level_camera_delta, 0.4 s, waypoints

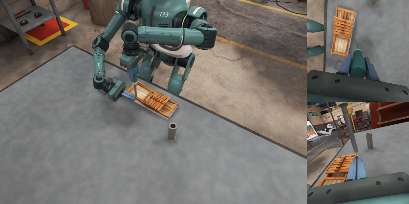R -105 835 735, 90 17 -40, -41 1 -91, 2. L -88 652 725, 1 100 0, -56 1 -83, 34. Base. Camera 1704, 0 76 65, 100 0 0

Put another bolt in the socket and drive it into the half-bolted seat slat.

R500500500500500500498 L497501503500500500466 B500500500
